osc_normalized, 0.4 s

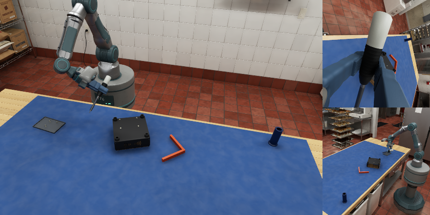R 452 172 198, -23 77 -60, 51 62 59, 26. Base. Camera 1429 695 884, -79 -17 -59, -23 97 3

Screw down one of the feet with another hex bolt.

[0.198, 0.315, 0.186, 0.274, 0.500, -0.404, 1.00, 0.000, 0.000, 0.000]
